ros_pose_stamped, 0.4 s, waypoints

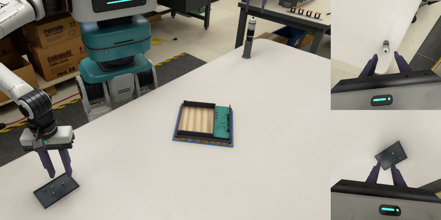R 501 -359 47, 0 0 -100, -38 -93 0, 40. L 82 710 255, 2 0 -100, -69 -72 -1, 62. Base. Camera 1157 -319 718, -71 35 -61, 45 89 -1
right_pose: {position: {x: 0.5012, y: -0.3592, z: 0.0474}, orientation: {x: -0.981, y: 0.193, z: -0.001, w: 0.002}}
right_gripper: {position: 0.0399}
left_pose: {position: {x: 0.0821, y: 0.7102, z: 0.2552}, orientation: {x: -0.929, y: 0.371, z: -0.007, w: 0.004}}
left_gripper: {position: 0.0624}
base: {forward: 0.0000, left: 0.0000, turn_left: 0.000}

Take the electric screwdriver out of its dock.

left_pose: {position: {x: 0.0890, y: 0.7047, z: 0.1742}, orientation: {x: -0.928, y: 0.371, z: -0.006, w: 0.004}}
left_gripper: {position: 0.0553}
